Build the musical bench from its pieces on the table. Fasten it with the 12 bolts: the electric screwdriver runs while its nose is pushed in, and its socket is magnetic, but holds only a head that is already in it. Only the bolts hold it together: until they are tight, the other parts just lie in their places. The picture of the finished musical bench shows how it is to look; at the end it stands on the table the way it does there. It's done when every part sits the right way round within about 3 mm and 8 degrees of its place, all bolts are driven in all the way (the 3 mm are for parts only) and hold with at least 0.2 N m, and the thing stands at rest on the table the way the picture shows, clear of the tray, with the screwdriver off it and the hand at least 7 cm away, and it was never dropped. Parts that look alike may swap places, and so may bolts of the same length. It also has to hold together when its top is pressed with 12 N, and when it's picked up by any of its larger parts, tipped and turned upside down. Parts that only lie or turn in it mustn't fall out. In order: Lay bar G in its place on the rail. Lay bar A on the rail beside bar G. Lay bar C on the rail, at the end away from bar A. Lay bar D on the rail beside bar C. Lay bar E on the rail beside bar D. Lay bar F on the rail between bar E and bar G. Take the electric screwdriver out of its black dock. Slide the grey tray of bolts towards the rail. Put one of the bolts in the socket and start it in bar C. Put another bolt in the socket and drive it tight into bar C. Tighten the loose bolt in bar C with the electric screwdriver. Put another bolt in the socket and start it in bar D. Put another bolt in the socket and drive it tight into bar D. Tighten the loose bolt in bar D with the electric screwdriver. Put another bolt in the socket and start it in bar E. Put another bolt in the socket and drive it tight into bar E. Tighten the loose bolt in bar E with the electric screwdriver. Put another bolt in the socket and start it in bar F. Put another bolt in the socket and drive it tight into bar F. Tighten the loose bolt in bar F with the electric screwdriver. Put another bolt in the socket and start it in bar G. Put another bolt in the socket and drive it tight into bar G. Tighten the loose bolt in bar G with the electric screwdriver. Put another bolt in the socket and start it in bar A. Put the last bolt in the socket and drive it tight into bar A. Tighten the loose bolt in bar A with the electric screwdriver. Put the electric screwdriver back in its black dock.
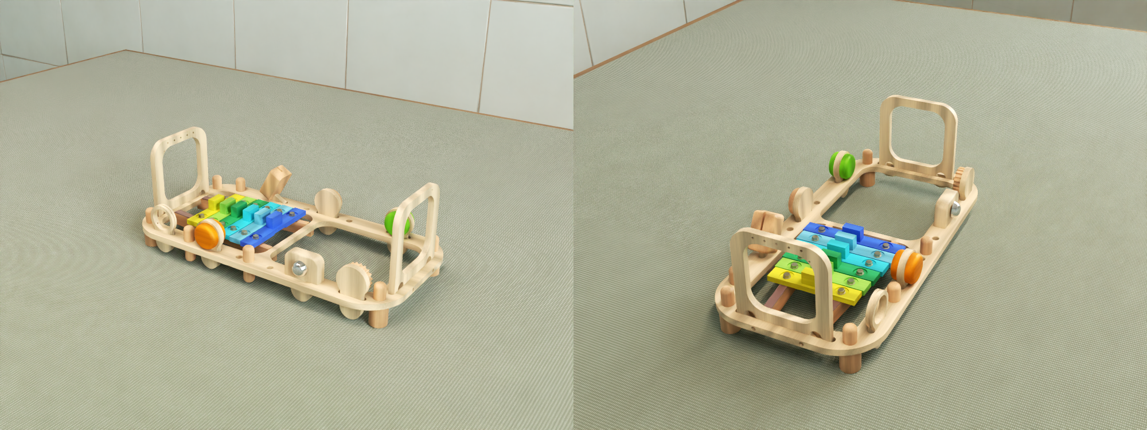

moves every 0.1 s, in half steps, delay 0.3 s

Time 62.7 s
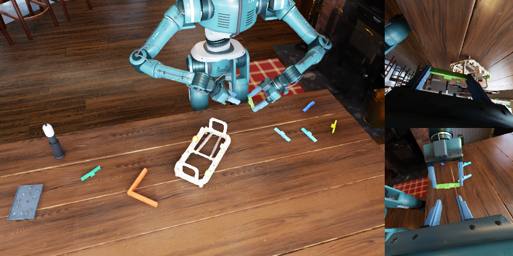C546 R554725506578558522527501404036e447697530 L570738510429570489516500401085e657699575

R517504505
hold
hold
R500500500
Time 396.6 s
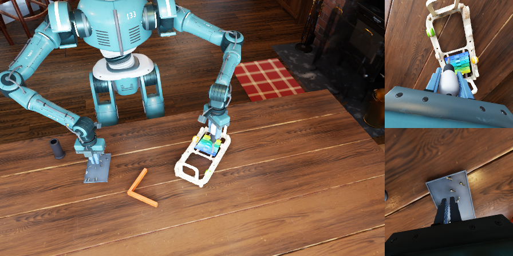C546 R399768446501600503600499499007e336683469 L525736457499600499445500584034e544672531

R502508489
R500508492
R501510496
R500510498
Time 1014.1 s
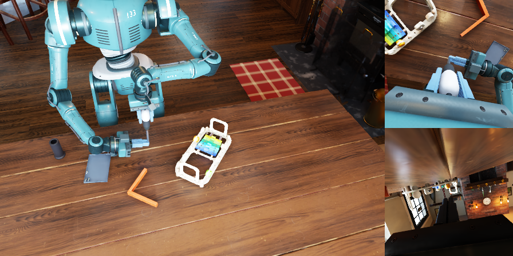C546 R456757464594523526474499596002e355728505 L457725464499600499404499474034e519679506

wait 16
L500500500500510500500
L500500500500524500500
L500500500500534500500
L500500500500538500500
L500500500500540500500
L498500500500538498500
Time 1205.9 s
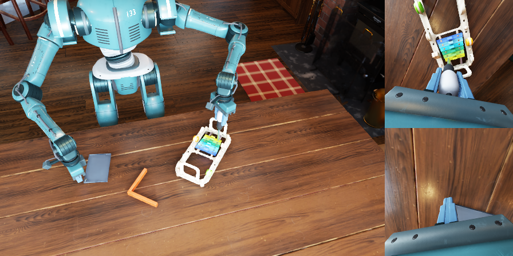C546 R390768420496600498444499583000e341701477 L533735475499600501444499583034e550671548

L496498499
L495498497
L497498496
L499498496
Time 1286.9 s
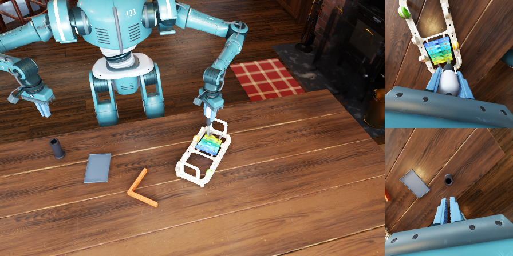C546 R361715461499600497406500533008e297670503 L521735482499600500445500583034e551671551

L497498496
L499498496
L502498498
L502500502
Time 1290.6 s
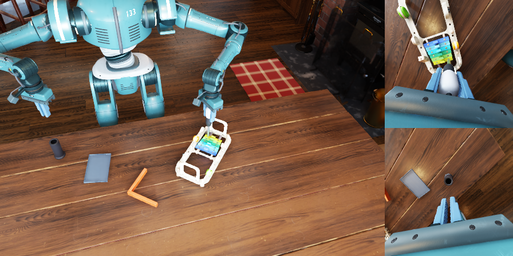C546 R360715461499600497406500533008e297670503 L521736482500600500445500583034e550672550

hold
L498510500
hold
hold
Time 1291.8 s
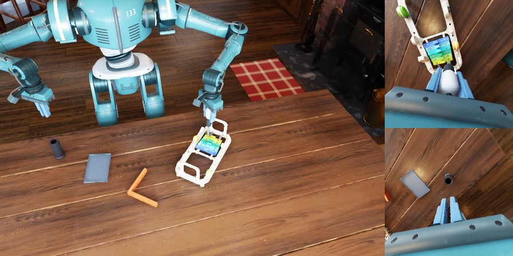C546 R360715461499600497406500533008e297670503 L521737482500600500445500583034e550672550

hold
L498510500
hold
hold
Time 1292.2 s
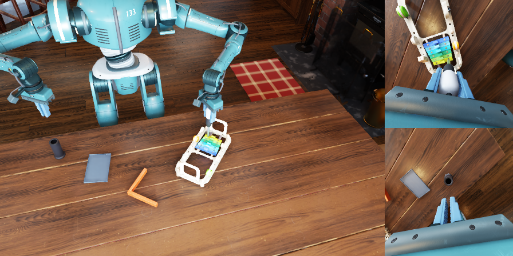C546 R360715461499600497406500533008e297670503 L521737482500600500445500583034e550672550

L500510500
hold
hold
L498510500
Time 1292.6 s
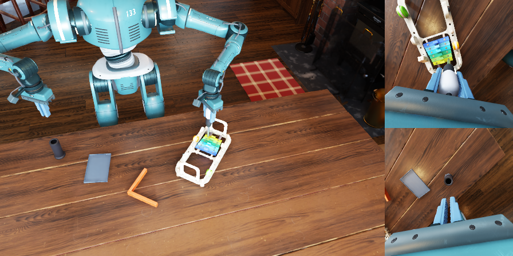C546 R360715461499600497406500533008e297670503 L521737482500600500445500583034e550672550

hold
L498510500
hold
hold
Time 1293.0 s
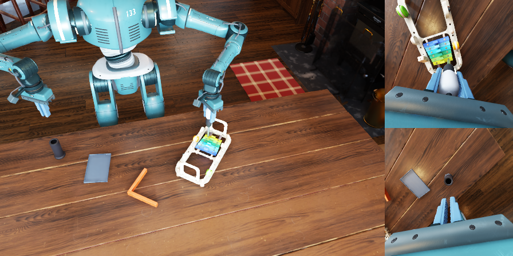C546 R360714461499600497406500533008e297670503 L521737482500600500444500583034e550672551

hold
hold
hold
Le481580516
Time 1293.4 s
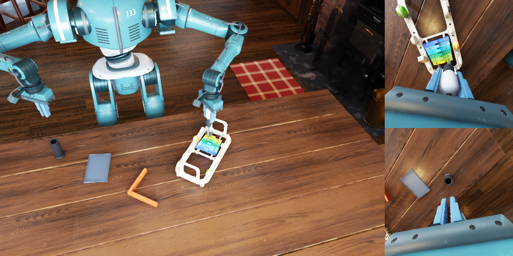C546 R360715461499600497406500533008e297670503 L521737482500600500445500583034e550672551

hold
hold
L502510502499500504500
hold
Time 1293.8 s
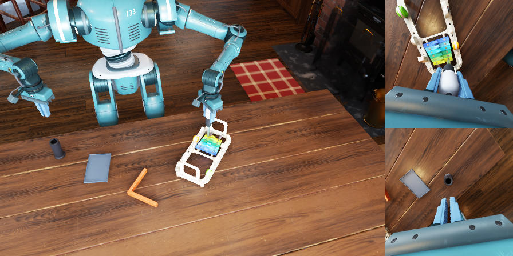C546 R360714461499600497406500533008e297670503 L521737481501600501445500584034e550675551

hold
hold
L498512500
hold
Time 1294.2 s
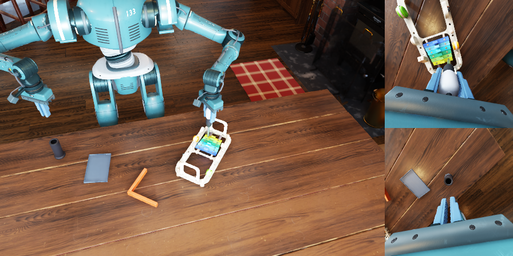C546 R360715461499600497406500533008e297670503 L521737482500600500445500584034e548682552

hold
hold
hold
hold
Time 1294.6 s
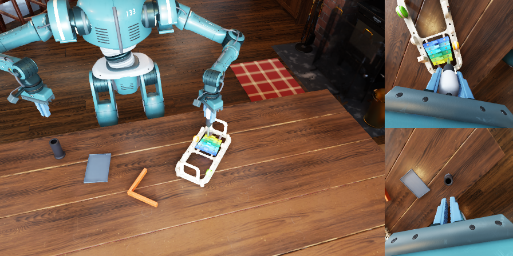C546 R360714461499600497406500533008e297670503 L521737482500600500445500584034e548682552

hold
hold
hold
hold
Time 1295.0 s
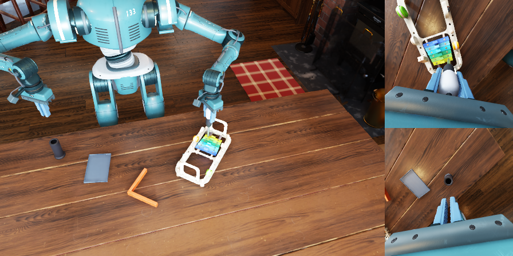C546 R360715461499600497406500533008e297670503 L521737482500600500445500584034e548682552

hold
hold
hold
hold
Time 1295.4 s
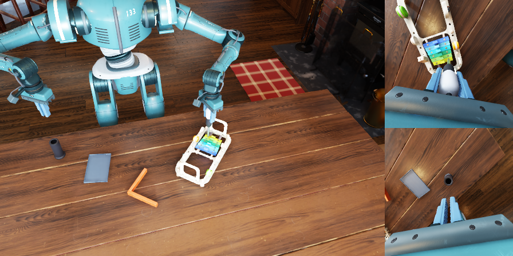C546 R360714461499600497406500533008e297670503 L521737482500600500445500584034e548682552

hold
hold
L498510500
hold
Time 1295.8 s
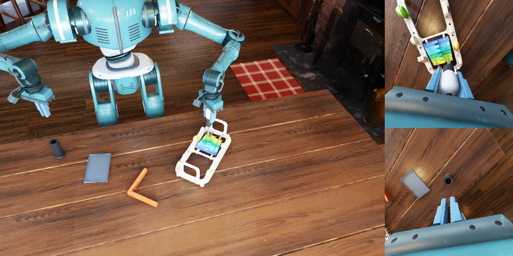C546 R360714461499600497406500533008e297670503 L521737482500600500445500584034e548682552

L498506500
L498502500
L506500497502500508500
L509500496502500512500
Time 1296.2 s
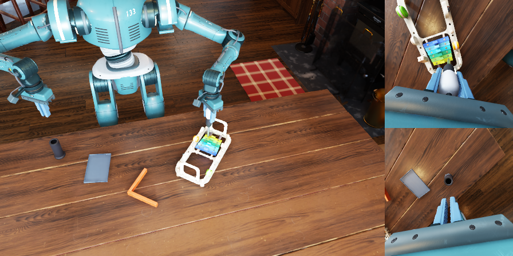C546 R360715461499600497406500533008e297670503 L521737482500600500445500584034e548682552

L517500493505500517500
L522502488510500522500
L530506486513500528500
L534508485514500530500
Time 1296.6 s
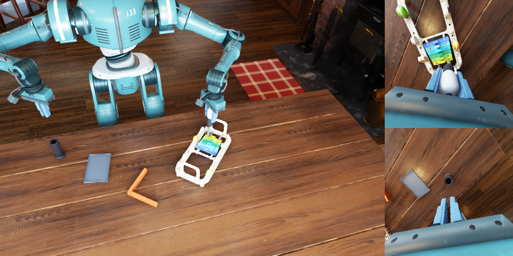C546 R360714461499600497406500533008e297670503 L522736481495600502445496583034e548681552

L533508483514500530500
L531510480515500528500
L526506485512500522500
L520500490507500517500
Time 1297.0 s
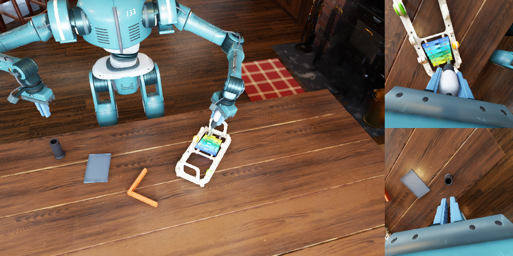C546 R360714461499600497406500533008e297670503 L528737478473596511448476582034e547682548

L513494493504500511500
L509494494503500507500
L504494497
L502494500
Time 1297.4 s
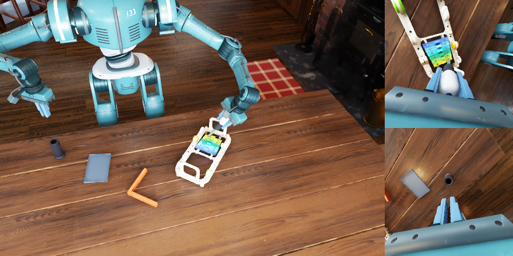C546 R360714461499600497406500533008e297670503 L533738476458589519454461579034e543684539

hold
hold
L500498500
hold
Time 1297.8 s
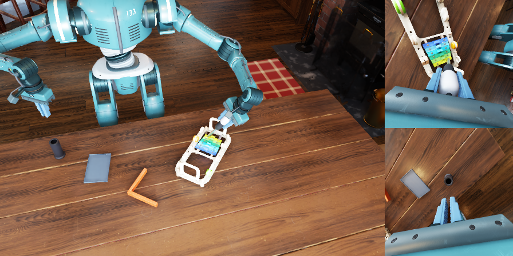C546 R360714461499600497406500533008e297670503 L534737475457588520455459579034e543684537

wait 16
L500496500
L498492500500500498500
L498486502497500494500
L497482505494500491500
L492478502493500483500
L494476501490500478500
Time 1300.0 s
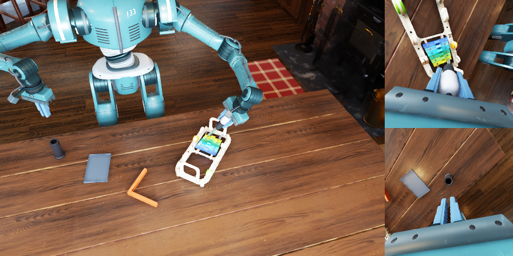C546 R361715461499600497406500533008e297670503 L534736475458588520454460579034e543683538

L494478501486500470500
L496482501483498467500
L494486499483500467500
L496490501484500470500
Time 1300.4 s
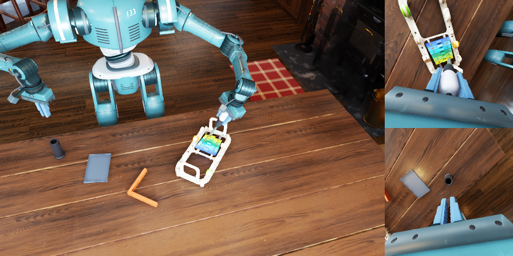C546 R360715461499600497406500533008e297670503 L533732476470594514449472582034e545682542

L498492502488500478500
L500494502491500485500
L500496500497500493500
hold
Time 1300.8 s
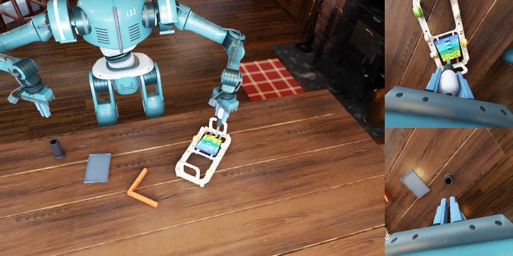C546 R360715461499600497406500533008e297670503 L532730476493600502445494583034e548679548

hold
hold
hold
L502498500
